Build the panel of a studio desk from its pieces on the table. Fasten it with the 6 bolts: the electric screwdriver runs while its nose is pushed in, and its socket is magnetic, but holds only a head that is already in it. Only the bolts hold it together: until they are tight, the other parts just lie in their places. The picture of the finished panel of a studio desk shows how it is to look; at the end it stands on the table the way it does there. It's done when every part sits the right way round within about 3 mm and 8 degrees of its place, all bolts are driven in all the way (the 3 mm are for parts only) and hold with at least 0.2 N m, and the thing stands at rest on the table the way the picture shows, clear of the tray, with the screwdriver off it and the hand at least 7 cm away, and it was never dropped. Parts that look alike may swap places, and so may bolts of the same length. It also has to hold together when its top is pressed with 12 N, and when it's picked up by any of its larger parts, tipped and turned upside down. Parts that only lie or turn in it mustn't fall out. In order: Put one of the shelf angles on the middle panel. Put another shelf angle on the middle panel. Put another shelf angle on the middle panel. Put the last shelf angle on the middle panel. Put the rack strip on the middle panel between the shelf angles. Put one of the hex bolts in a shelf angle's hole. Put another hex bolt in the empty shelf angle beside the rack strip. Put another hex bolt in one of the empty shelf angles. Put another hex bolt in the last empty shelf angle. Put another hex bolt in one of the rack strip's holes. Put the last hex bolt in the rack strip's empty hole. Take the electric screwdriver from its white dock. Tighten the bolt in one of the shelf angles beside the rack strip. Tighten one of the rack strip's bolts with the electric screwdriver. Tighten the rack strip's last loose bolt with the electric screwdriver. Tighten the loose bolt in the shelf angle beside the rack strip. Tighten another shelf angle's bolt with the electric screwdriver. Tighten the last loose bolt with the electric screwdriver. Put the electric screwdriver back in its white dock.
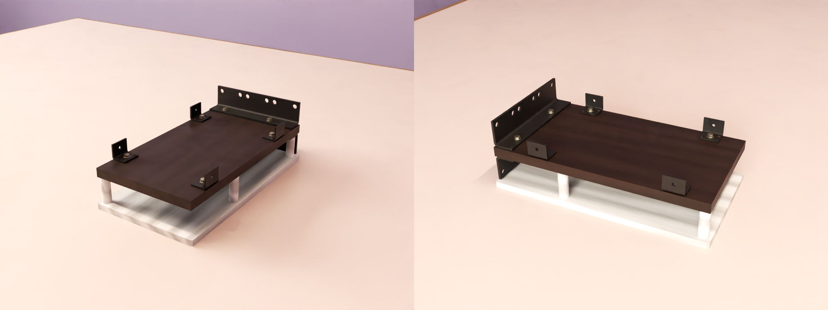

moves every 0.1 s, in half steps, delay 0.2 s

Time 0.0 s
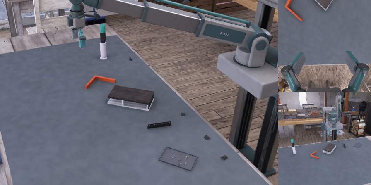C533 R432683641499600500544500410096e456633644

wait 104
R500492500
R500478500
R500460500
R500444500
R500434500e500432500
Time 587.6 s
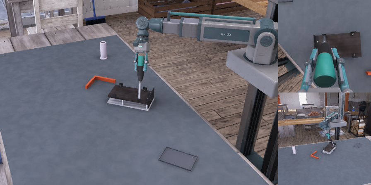C533 R506727664496586450405513530034e532677686

R486458496506498500500
R470452491512500500500
R446454485524500499500
R420460482534500499500
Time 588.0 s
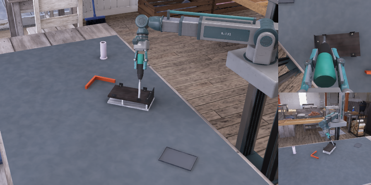C533 R505724664497587451405513530034e531674686

R401464480540500499500
R393468477544500499500
R397470475544500501500
R407474474542500501500
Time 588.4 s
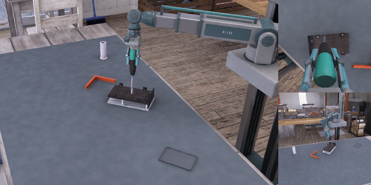C533 R493717661498594467405509531034e519665676

R425478480534500501500
R448486485524500499500
R470490491
R486494496506500500500
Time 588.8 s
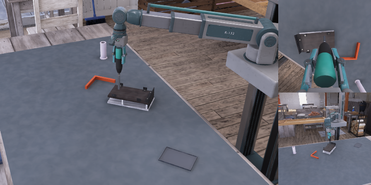C533 R477713657498600491405501533034e502658661

hold
hold
hold
hold
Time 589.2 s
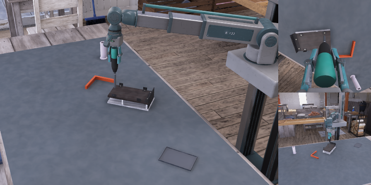C533 R473712656498600497405499533034e498657657

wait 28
R500502498
R500510494
R498520490
R496528488
R498534490
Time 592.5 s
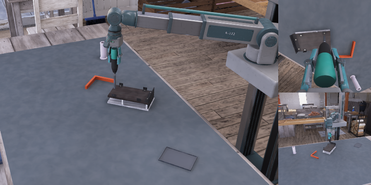C533 R473713655498600497405499533034e498658657

R498534492
R500526496
R500518498
R502512500
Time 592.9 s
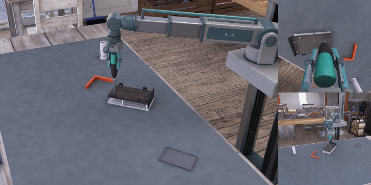C533 R472719653498600497405499533034e498663655

R500510500
hold
hold
R504502500
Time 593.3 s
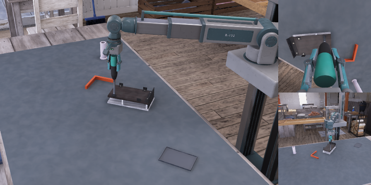C533 R472721653498600497405499533034e498666655

R506502502
R506502506
R502502510
R496502508500500498500
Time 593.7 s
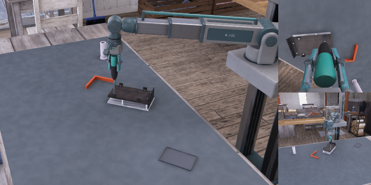C533 R472721653497600497405498533034e498666655

R492502502
R494504496
R496504492
R500506496
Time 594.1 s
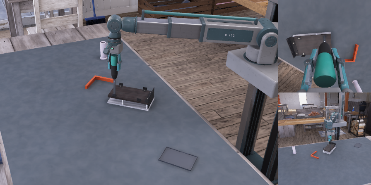C533 R472721654498600495405500532034e498666657

R500510500
R500514504
R500516502
R500516502
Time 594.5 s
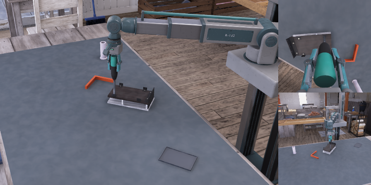C533 R472722654498600497405499533034e497666655

R500516500
hold
hold
hold
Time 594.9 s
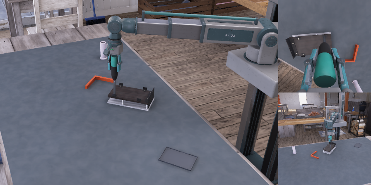C533 R472722654498600496405499532034e498667656

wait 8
R498518502
hold
hold
hold
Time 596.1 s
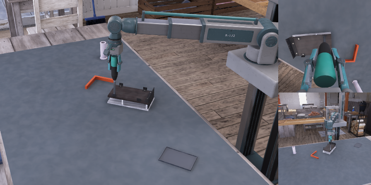C533 R472722654498600496405499532034e498667656

hold
R500518500
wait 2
R498518500
hold
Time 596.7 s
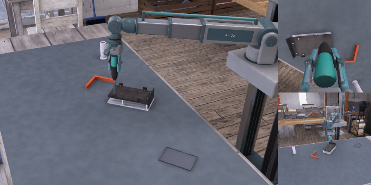C533 R473722654497600496405499532034e498667656

hold
hold
R498520500
hold
hold
hold
hold
hold
hold
R498522500
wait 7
R498520500
R500510498
R500500496
R502494498
R502488498
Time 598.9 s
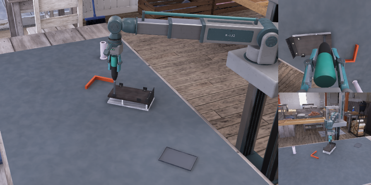C533 R472722654498600496405499532034e498667656

R502492500
hold
R500500500
R500502500
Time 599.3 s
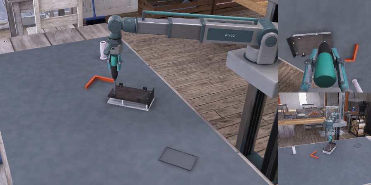C533 R473721654498600497405499533034e498665655

R500504498
R502502498
R504502502
R502502508
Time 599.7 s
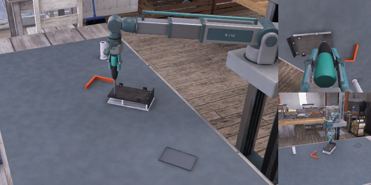C533 R473721654498600497405499533034e498666655

R498502510
R492502508
R490502500
R492502494
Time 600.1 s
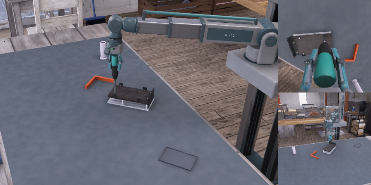C533 R473721654498600496405499532034e499666656

R498502490
R504504492
R506506496
R504508502
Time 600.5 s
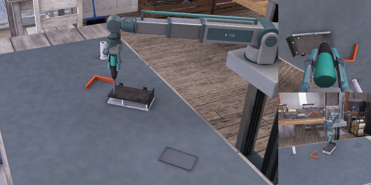C533 R472721654498600497405499533034e497666656

R502508502
R500514502
R500514500
R500514500
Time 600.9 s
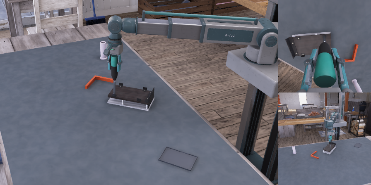C533 R472722654497600497405498533034e498666655

hold
hold
R500512500
hold
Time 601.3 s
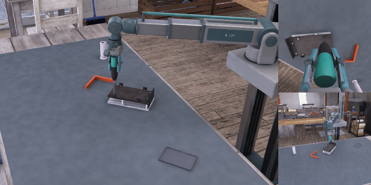C533 R472723654497600497405498533034e498667655

hold
hold
hold
R500510502
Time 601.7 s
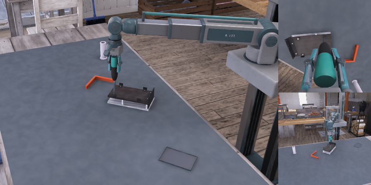C533 R472723654497600497405498533034e498667655

hold
R500512500
hold
hold
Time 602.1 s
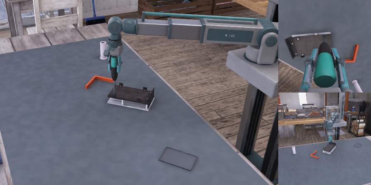C533 R472723654497600497405498532034e498667656

hold
R500510502
hold
hold
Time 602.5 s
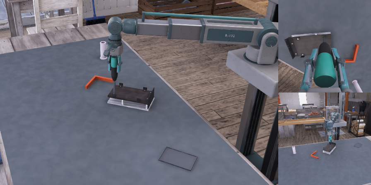C533 R472723654497600497405498533034e498667655

R500510500
R500510500
hold
hold
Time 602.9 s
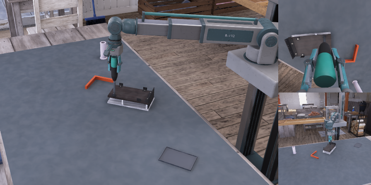C533 R472723654497600496405499532034e498668656

R500510500
hold
hold
R502510500
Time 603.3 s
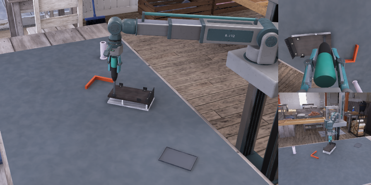C533 R472723654497600497405499532034e498668656

hold
hold
hold
R500510500
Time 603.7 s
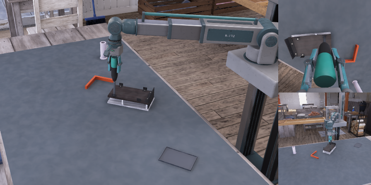C533 R472723654497600497405498532034e498668656

hold
hold
hold
hold
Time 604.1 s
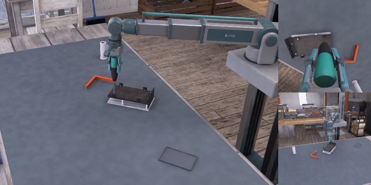C533 R472723654497600497405498532034e498668656

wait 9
R500508504498500498500
R502504508494500500500
R504502518488500502500
R509500526480500505500
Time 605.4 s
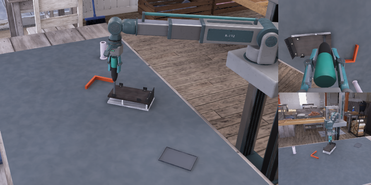C533 R472723654497600496405498532034e498668656

R511504538474500507500
R513508546468500509500
R513514552464500509500
R515516554462500511500
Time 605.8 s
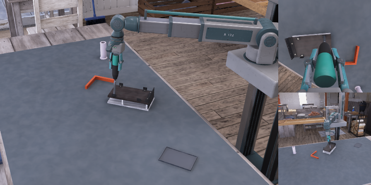C533 R474723659494598484405499532034e501668664

R515520552464500511500
R515520546468500509500
R513518538474500507500
R509516528480500505500
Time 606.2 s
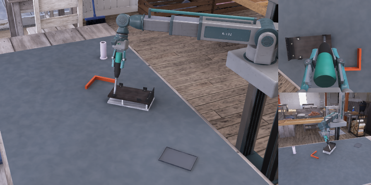C533 R476725668487591462405500532034e507673683

R506508518488500504500
R502500508
R500486502502500500500
R500472502504500498500
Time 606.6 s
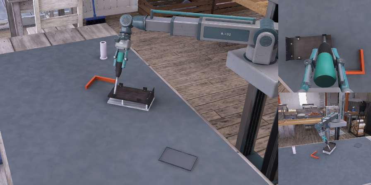C533 R478727673484585451405501532034e511678694

R502458504510500496500
R504448510518500494500
R506446514532500491500
R509450522546500487500
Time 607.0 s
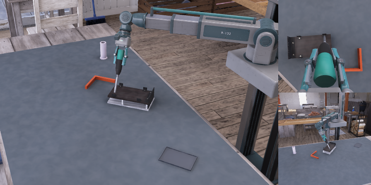C533 R478723673485588454405501532034e511674693

R509456524554500485500
R509462524554500485500
R507472520544500487500
R504480514530500491500
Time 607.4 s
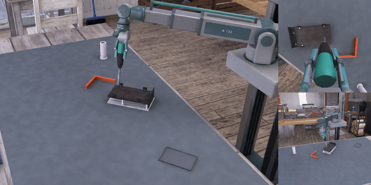C533 R479715677492597479405500532034e508663685

R502488508518500494500
hold
hold
hold
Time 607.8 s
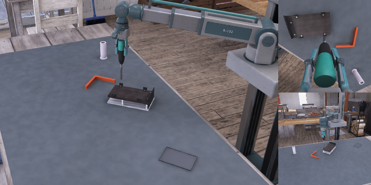C533 R480712679498600496405499532034e506658678

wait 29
R500500500
R500504498
R498512496
R498520492
R498528492
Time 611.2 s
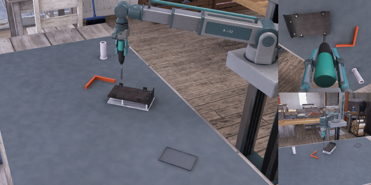C533 R480712679498600497405499532034e505658677

R500532492
R500532494
R498524496
R498518498
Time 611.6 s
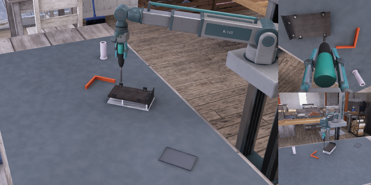C533 R480717678498600497405499532034e505662676

R500512500
R500510500
hold
R500502502
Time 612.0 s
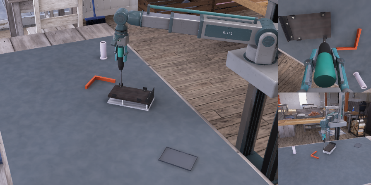C533 R479721677498600497405499532034e505665676

R498502502500500500500
R494502500
R494502496
R498502494
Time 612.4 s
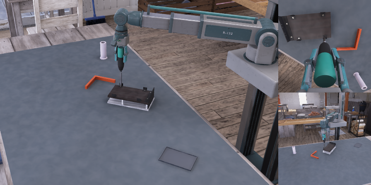C533 R479721677498600496405499532034e505666676

R504502494
R506500498
R504502500
R500506504
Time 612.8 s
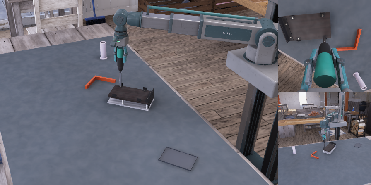C533 R479722677498600497405499532034e504666675

R500510502
R500512502
R500512500
R500512500
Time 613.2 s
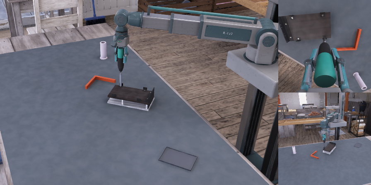C533 R479722677497600497405498532034e505666675

R500512500
hold
hold
hold
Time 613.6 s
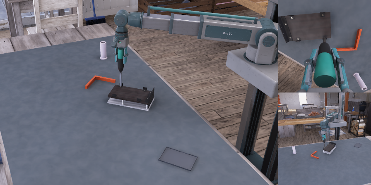C533 R479723677497600497405498532034e505667675

hold
hold
hold
R500510500
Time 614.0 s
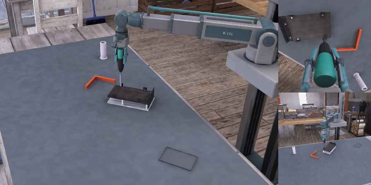C533 R479723677497600497405498532034e505667675

hold
R500510500
hold
R500510500
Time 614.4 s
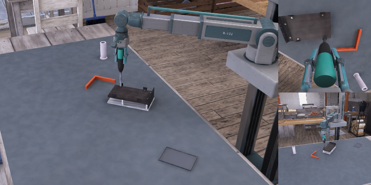C533 R479723677497600497405498532034e505667676

hold
R498510500
hold
R500510500
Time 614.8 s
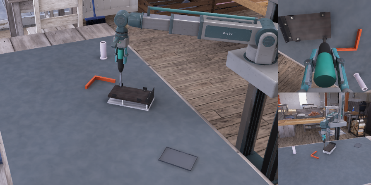C533 R479723677497600497405498532034e505667676

R500510500
hold
hold
hold
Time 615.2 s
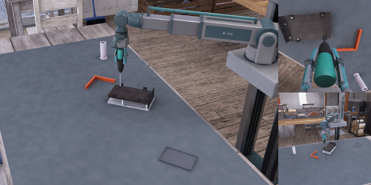C533 R479723677497600497405498532034e505668676

R500510500
hold
R500510500
hold
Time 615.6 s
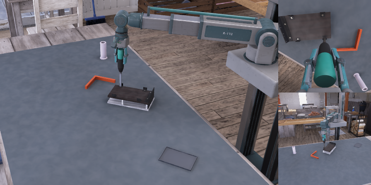C533 R479723677497600497405499532034e505668676

R500510500
hold
hold
R500510500
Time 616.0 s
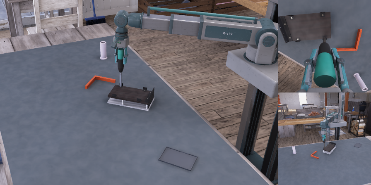C533 R479723677497600497405498532034e505668676

hold
hold
hold
hold
